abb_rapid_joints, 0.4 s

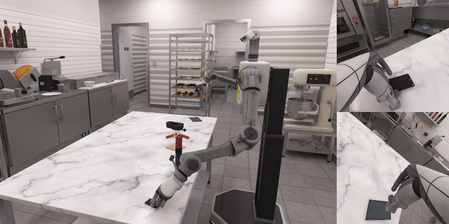R joints -10 65 17 123 61 -73 18, 485 -541 1030, 0 0 -100, 100 6 0, 3, tips 17 37 122, 19 65 123, 7 47 80, -11 43 72. L joints -5 45 17 67 32 -38 60, 445 823 781, 44 -14 -89, -29 -96 1, 28, tips 15 -20 122, 16 -81 124, 7 -47 80, -11 -43 71. Torso joints 793. Base. Camera 141 1682 1424, 27 -93 -24, -96 -28 0
T_ROB_R: MoveAbsJ [-10.1,65.0,17.5,123.3,61.3,-73.1,17.5], vmax, fine, tool0;
T_ROB_R: g_MoveTo 2.9;
T_ROB_R: Set_thumb [17.4,36.8,122.4];
T_ROB_R: Set_index [18.7,65.0,123.3];
T_ROB_R: Set_middle [6.9,46.9,80.2];
T_ROB_R: Set_ring [-11.1,43.3,71.5];
T_ROB_L: MoveAbsJ [-4.8,45.0,17.2,66.8,32.0,-37.9,60.2], vmax, fine, tool0;
T_ROB_L: g_MoveTo 27.7;
T_ROB_L: Set_thumb [14.7,-20.2,122.4];
T_ROB_L: Set_index [16.4,-81.4,123.9];
T_ROB_L: Set_middle [7.0,-46.8,80.5];
T_ROB_L: Set_ring [-10.7,-43.2,71.4];
Set_torso [792.9];
Set_base [0.0,0.0,0.0];

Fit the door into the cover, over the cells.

T_ROB_R: MoveAbsJ [-10.2,65.0,17.6,123.3,61.3,-73.1,17.5], vmax, fine, tool0;
T_ROB_R: g_MoveTo 3.1;
T_ROB_R: Set_thumb [17.5,36.2,121.9];
T_ROB_R: Set_index [18.6,65.1,123.3];
T_ROB_R: Set_middle [6.9,46.6,80.7];
T_ROB_R: Set_ring [-11.0,43.3,71.6];
T_ROB_L: MoveAbsJ [-1.8,44.0,15.9,62.7,30.8,-36.0,59.5], vmax, fine, tool0;
T_ROB_L: g_MoveTo 27.8;
T_ROB_L: Set_thumb [14.3,-20.1,122.4];
T_ROB_L: Set_index [15.9,-81.5,123.9];
T_ROB_L: Set_middle [7.0,-46.9,80.6];
T_ROB_L: Set_ring [-10.7,-43.0,70.7];
